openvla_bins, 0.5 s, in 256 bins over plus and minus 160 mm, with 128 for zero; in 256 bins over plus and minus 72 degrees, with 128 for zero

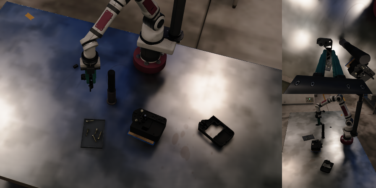R -218 -59 1772, -7 57 82, 99 -6 13, 16. Camera 1568, 5 -60 -80

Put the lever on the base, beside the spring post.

205 166 91 128 142 143 0
